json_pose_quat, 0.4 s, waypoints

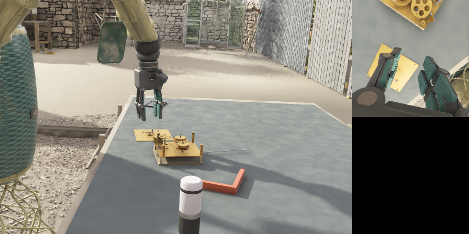R 564 46 106, 6 2 -100, -90 -42 -6, 44. Camera 636 -1192 428, 1 97 -26, 100 0 5
{"arm": {"position": [0.564, 0.046, 0.106], "rotation": [0.022, -0.843, 0.537, -0.019], "gripper": 0.044}}

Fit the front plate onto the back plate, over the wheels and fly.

{"arm": {"position": [0.560, 0.085, 0.105], "rotation": [0.010, -0.687, 0.727, -0.006], "gripper": 0.037}}
